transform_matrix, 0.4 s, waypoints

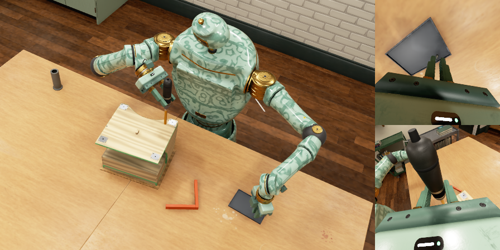R 516 -9 400, 23 85 -47, 96 -27 0, 31. L 558 433 36, 2 -3 -100, 77 64 0, 12. Camera 1436 442 1442, -61 -24 -75, -45 89 8
right matrix: 0.125 0.964 0.234 0.516 0.449 -0.266 0.853 -0.009 0.885 -0.002 -0.466 0.400; gripper: 0.031
left matrix: -0.636 0.771 0.023 0.558 0.770 0.637 -0.026 0.433 -0.035 0.001 -0.999 0.036; gripper: 0.012

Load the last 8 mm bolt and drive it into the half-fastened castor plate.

right matrix: 0.117 0.965 0.235 0.523 0.447 -0.263 0.855 -0.007 0.887 0.005 -0.462 0.406; gripper: 0.022
left matrix: -0.636 0.771 0.023 0.557 0.771 0.637 -0.027 0.433 -0.035 0.001 -0.999 0.036
